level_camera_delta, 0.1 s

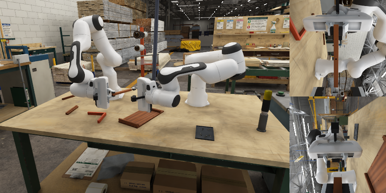R -198 350 1127, 96 3 -29, -3 100 2, 10. L -69 347 1129, -82 0 57, 0 -100 0, 36. Camera 538, -1 31 95, 100 2 0

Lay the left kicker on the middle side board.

R508499498498500498490 L500500500500500500500
